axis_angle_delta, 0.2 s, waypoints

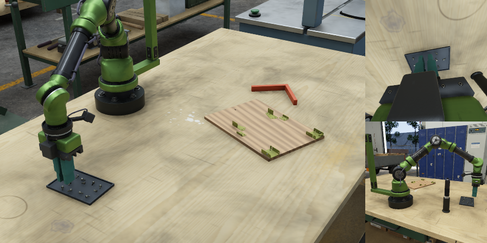R 245 -454 820, 0 0 -100, -100 -8 0, 11. Camera 1063 -1059 1503, -53 70 -48, 80 59 -2

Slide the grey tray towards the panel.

position: 2.6 1.1 -0.4
